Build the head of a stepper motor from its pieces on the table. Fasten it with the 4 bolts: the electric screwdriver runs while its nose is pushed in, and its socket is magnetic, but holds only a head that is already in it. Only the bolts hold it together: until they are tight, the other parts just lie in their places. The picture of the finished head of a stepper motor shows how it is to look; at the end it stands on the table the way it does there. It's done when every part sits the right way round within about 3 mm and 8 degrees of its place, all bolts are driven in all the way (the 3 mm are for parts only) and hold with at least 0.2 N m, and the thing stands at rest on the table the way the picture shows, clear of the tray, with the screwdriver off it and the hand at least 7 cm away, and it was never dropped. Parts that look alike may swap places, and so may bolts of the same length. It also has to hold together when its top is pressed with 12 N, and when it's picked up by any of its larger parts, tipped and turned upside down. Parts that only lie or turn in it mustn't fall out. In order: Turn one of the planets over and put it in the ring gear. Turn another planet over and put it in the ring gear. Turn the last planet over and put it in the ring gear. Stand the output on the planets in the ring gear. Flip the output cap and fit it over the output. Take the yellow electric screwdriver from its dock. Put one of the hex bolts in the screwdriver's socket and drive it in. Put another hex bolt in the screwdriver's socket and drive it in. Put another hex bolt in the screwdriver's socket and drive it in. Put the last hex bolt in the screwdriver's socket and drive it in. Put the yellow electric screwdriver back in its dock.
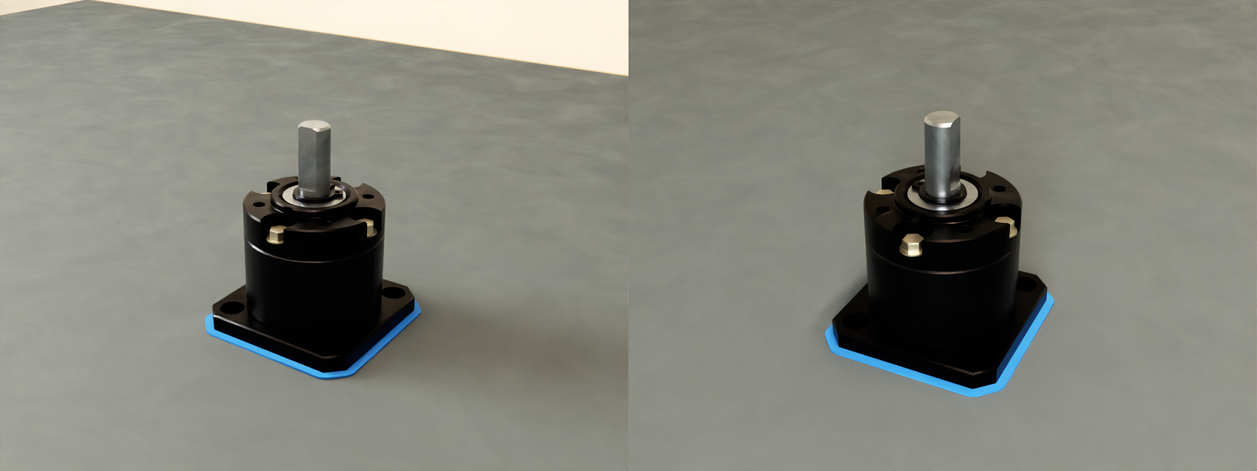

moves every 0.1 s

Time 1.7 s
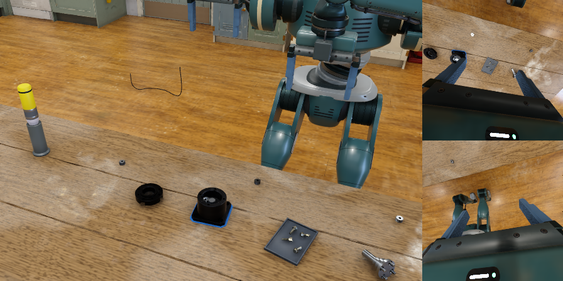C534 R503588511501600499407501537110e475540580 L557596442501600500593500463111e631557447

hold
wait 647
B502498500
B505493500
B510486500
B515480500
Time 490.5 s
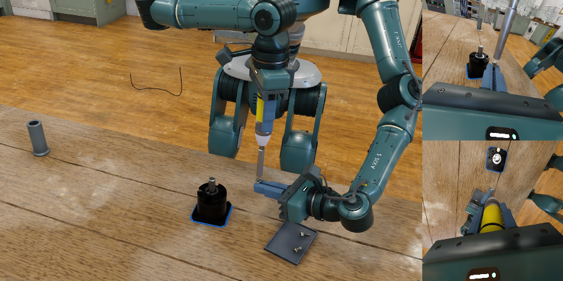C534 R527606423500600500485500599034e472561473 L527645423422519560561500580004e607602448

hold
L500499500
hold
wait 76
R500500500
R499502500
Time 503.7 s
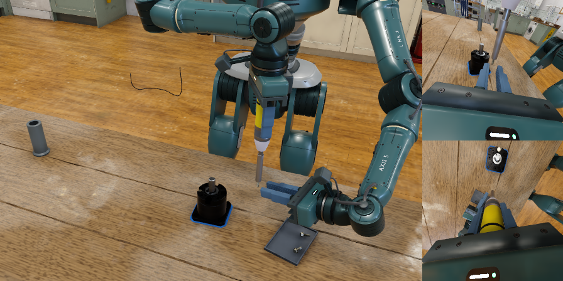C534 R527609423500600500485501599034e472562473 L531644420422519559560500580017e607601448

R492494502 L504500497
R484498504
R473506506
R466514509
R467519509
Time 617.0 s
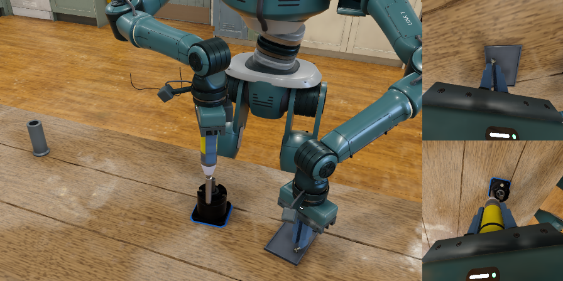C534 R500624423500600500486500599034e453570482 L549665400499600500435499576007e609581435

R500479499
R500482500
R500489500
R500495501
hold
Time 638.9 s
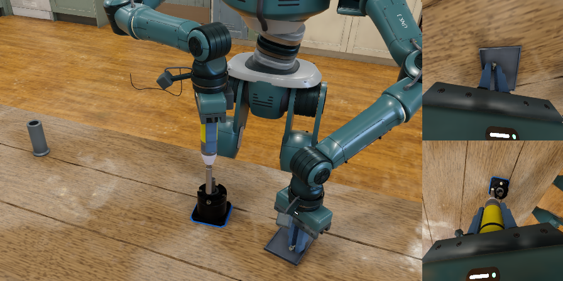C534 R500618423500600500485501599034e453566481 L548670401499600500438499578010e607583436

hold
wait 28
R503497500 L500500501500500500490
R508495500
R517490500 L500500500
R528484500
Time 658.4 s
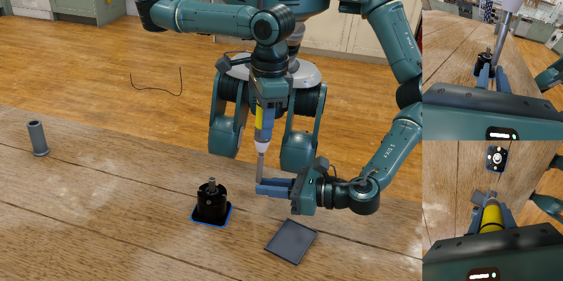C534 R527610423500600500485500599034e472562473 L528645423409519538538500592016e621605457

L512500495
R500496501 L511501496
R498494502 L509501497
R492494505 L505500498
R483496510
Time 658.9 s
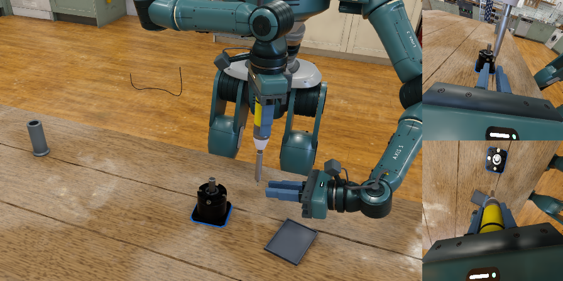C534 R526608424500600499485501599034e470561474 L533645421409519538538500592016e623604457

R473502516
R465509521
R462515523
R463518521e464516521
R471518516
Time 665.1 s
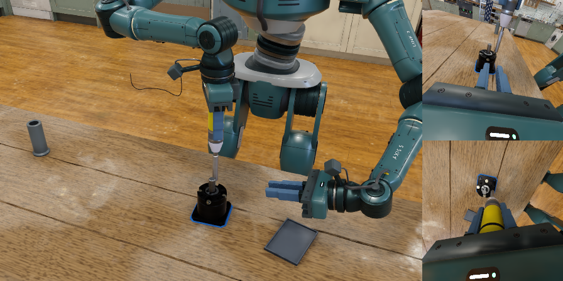C534 R504619436500600500485500599034e447569485 L533645421409519538538500592016e623604457

hold
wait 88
R500500500
R500502500
R500503501
R501504501
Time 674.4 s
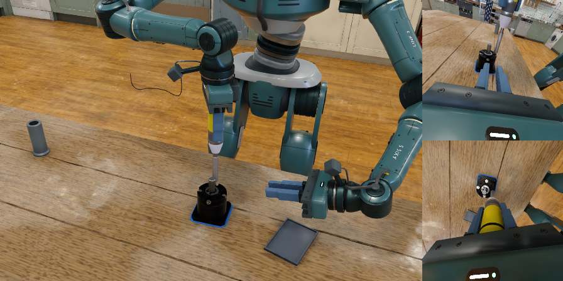C534 R504620436500600500485500599034e447570485 L533645421409519538538500592016e623604457

R501503500
R500503500
R500502500
R500501500
hold
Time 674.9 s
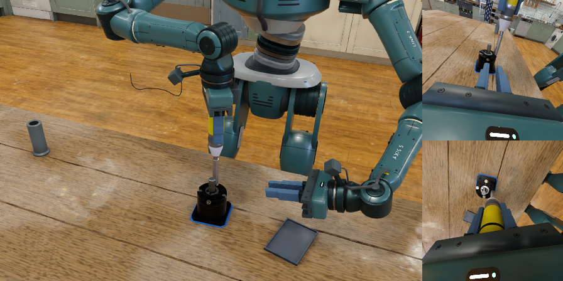C534 R504622436500600500485500599034e447571486 L533645421409519538538500592016e623604457

hold
R500499500
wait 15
L501500500
R500500500 L505497498
L512493495
R500502500 L521485491
R500503500 L529479488
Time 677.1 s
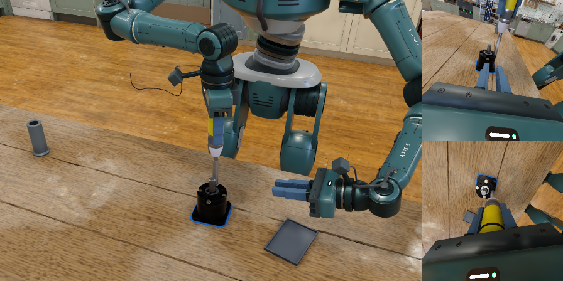C534 R504623436500600500485500599034e447571486 L537642419409519537538500592016e626602456

R500505500 L536475485
R500505500 L538476484e521481497
R500506500 L531479487
R500506500 L523484489
R500505500 L513490494
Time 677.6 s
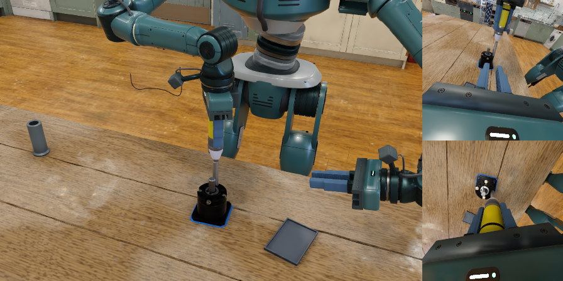C534 R504624436500600500485500599034e447572486 L554630412409520537538500592016e635594455

R500505500 L506496497
R500505500 L502500499
R500505500
hold
hold
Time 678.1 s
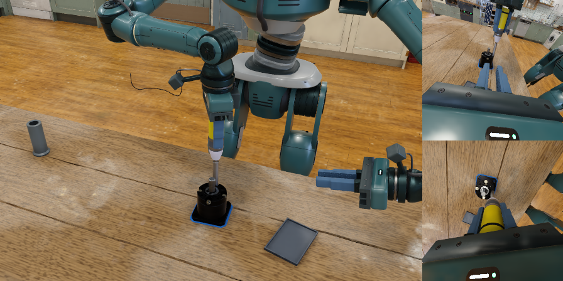C534 R504625436500600500485500599033e447572486 L555629411409519538538500592016e635593455

R500505500
hold
hold
hold
R500505500
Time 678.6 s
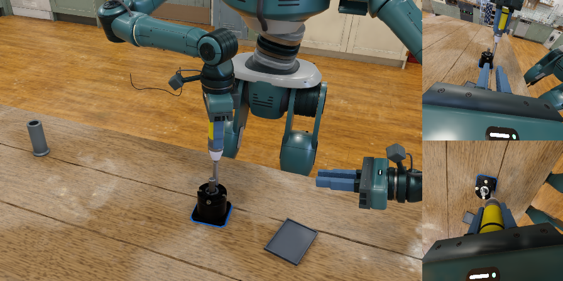C534 R504625436500600500485501599034e447572486 L555629411409519538538500592016e635593455

hold
R499505500
R499505500
R499505500
R500505500
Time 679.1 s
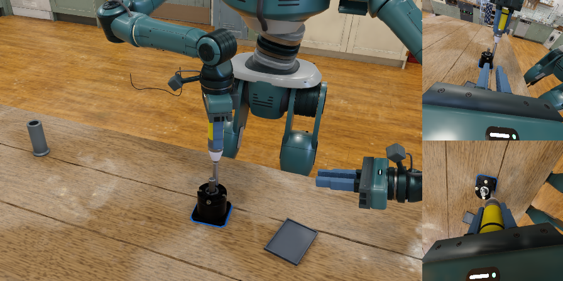C534 R504625436501600499485501599034e447572486 L555629411409519538538500592016e635593455

hold
R500505500
hold
hold
R500505500
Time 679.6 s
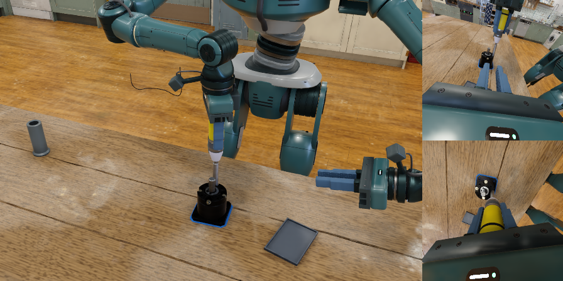C534 R504625436500600500485500599034e447572486 L555629411409519538538500592016e635593455

hold
R499505500
hold
R499505500
hold
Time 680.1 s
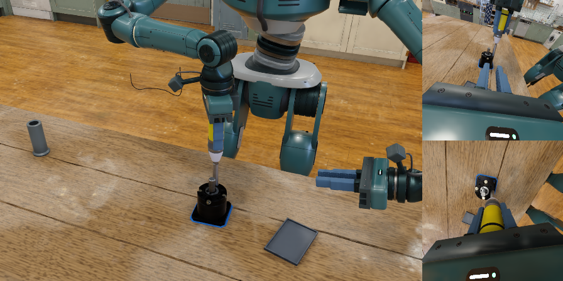C534 R504626436501600500485500599034e447573486 L555629411409519538538500592016e635593455

hold
R500505500
hold
R500506500
hold
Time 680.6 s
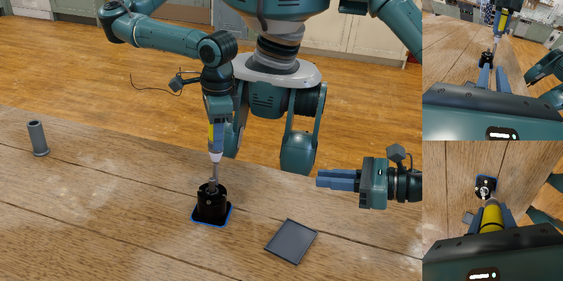C534 R504626436500600500485500599034e447573486 L555629411409519538538500592016e635593455

hold
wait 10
R500505500
R500503500
R500501500
R500498500
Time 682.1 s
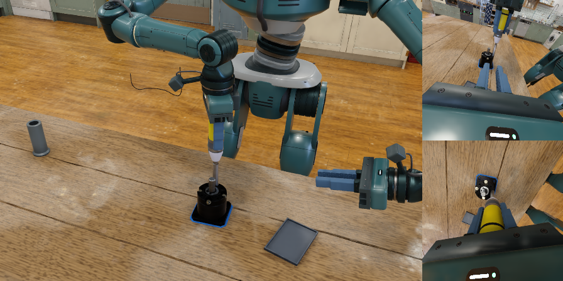C534 R504625436500600500485500599034e447572486 L555629411409519538538500592016e635593455

R499495500
R499491500
R500485500
R500480500
R500485500
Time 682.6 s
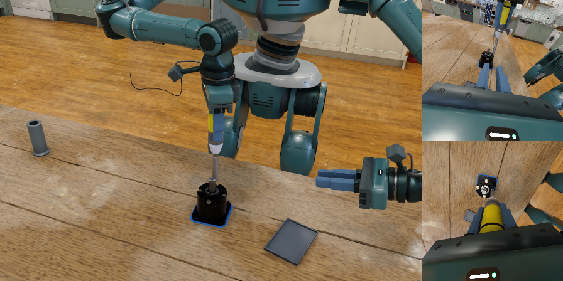C534 R504619436500600499485501599034e447570485 L555629411409519538538500592016e635593455

R500490500
R500495500
hold
hold
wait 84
R500497500
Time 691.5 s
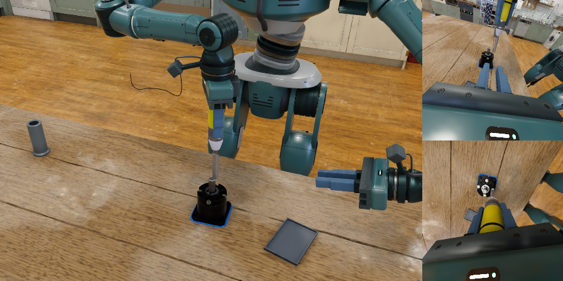C534 R504618436500600500485500599034e447569485 L555630411409519538538500592016e635593455

R500493500
R496489502
R491486505
R480486510
R468489515
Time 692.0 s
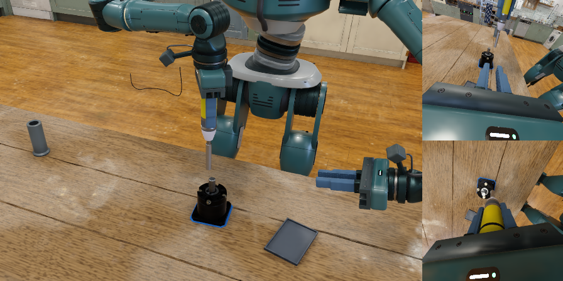C534 R498612439500600499485501599034e443566487 L555630411409519538538500592016e635593455

R457493518
R452496520
R450498522
R451498522
R449497523
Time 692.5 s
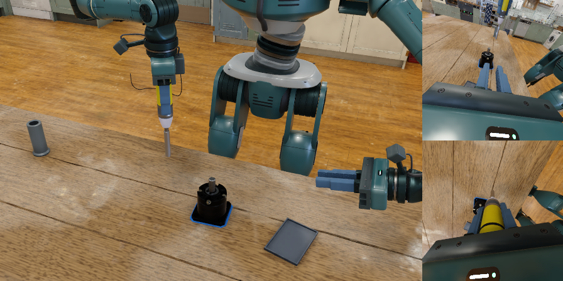C534 R475611449501600499485501599034e425565505 L555630411409519538538500592016e635593455

R449497523
R448497524
R450497523
R449497523
R450498522
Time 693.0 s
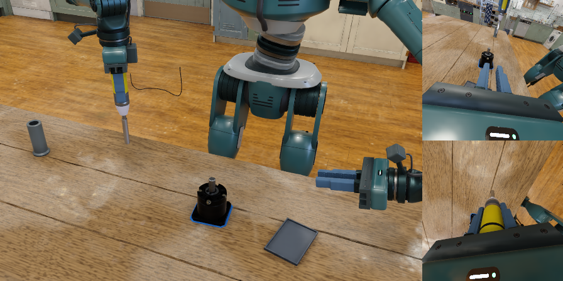C534 R446610462501600499485501599034e414562527 L555630411409519538538500592016e635593455

R449498523
R450497522
R449496522
R449497523
R448498524
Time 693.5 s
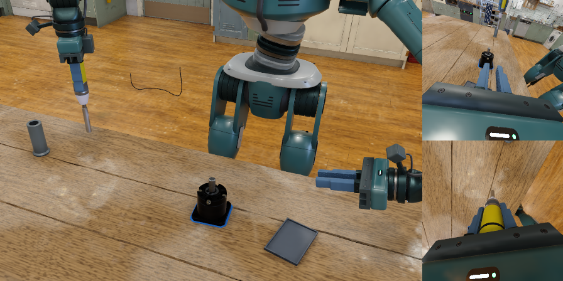C534 R419609474501600499485501599034e411559547 L555630411409519538538500592016e635593455

R448498524
R449497524
R447498524
R449499523
R450499523
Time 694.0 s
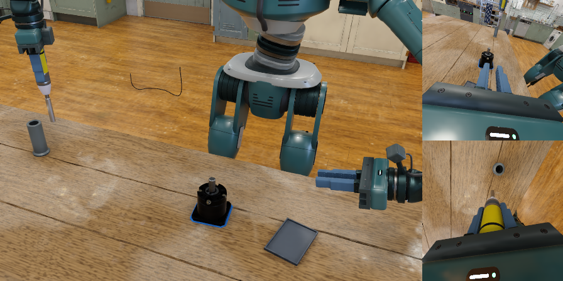C534 R393609486501600499485501599034e411556558 L555629411409519538538500592016e635593455

R456500519
R464502516
R477504510
R487505506
R495504502
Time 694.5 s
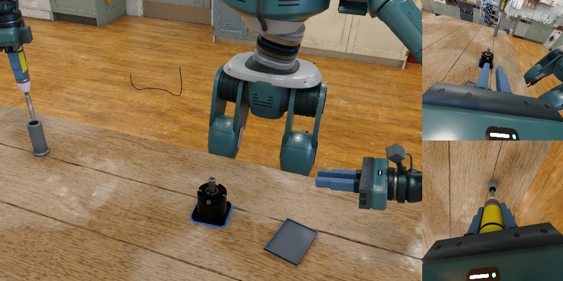C534 R378611492500600499485501599034e411556560 L555629411409519538538500592016e635593455

hold
hold
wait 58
R500499500
R500501500
R500503500
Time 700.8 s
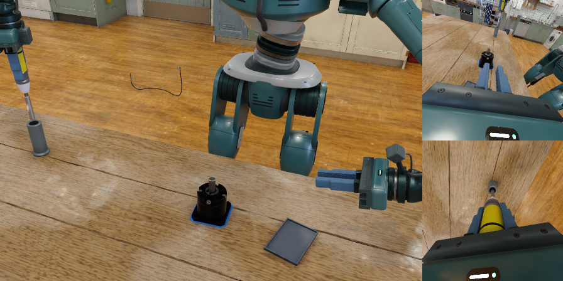C534 R378611492500600499486501599034e411556560 L555629411409519538538500592016e635593455

R500507500
R500512501
R500519501
R500525500
R500528499
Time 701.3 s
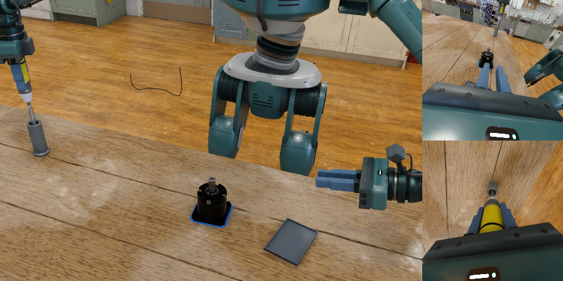C534 R378620492500600499485501599034e411557559 L555629411409519538538500592016e635593455

R501528500
R500527500e500502496
R500525500
R500521500
R500518500
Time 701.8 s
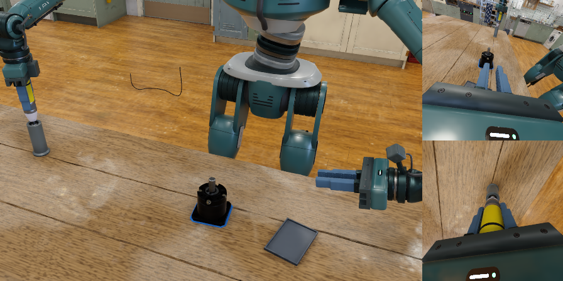C534 R378634492500600499485501599034e411560557 L555630411409519538538500592016e635593455

R499511500
R499506500
R500503500
hold
hold
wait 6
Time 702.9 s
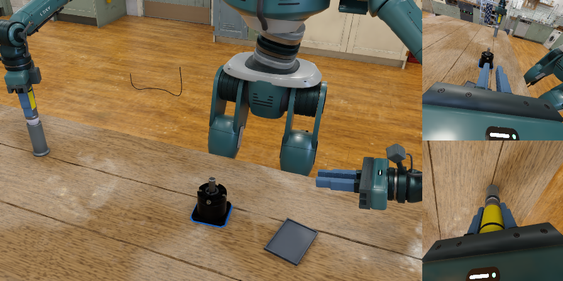C534 R378638492500600499486501599034e411561556 L555629411409519538538500592016e635593455

R500500500500500501518
R500501500
R500501500500500500500
R500501500
hold
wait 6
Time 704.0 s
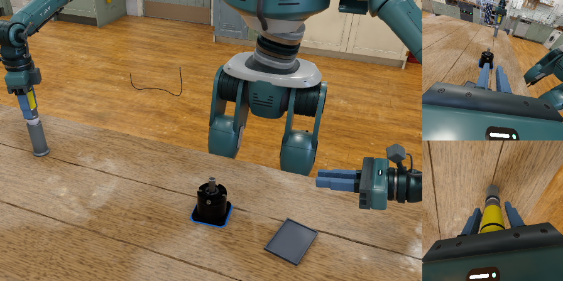C534 R378638492500600499486501599052e411561556 L555629411409519538538500592016e635593455

R500497500
R500493500
R500485500
R500476500
R500468500
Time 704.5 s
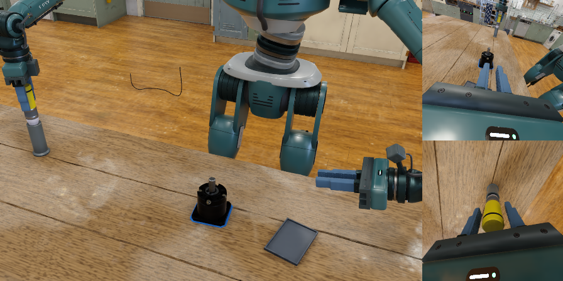C534 R378630492500600499485501599052e411560557 L555629411409519538538500592016e635593455

R499464501
R499463501
R500468500
R500476499
R500485499
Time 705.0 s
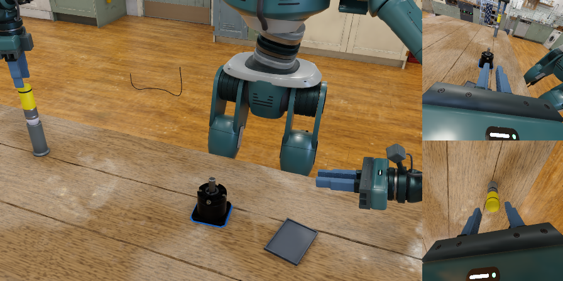C534 R378614492500600499486501599052e411556559 L555629411409519538538500592016e635593455

R500492500
hold
R500499500
hold
hold
